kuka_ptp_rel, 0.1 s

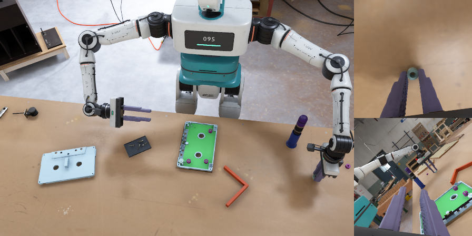R joints 83 70 -120 84 10 79 -78, 408 -232 202, 1 100 0, 64 -1 -77, 28. L joints 86 58 -111 61 100 -69 89, 509 509 21, 0 0 -100, -100 3 0, 21. Torso joints 341. Base. Camera 1151 72 1210, -59 -14 -80, -16 99 -5

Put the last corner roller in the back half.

R: PTP_REL {A1 -0.13, A2 -0.12, A3 -0.01, A4 -0.13, A5 0.06, A6 0.03, A7 -0.11}
L: PTP_REL {A1 1.88, A2 0.40, A3 -0.41, A4 0.71, A5 0.03, A6 -1.42, A7 -2.08}
L: GRIP(0.0)
SET_torso({t1 0.8})
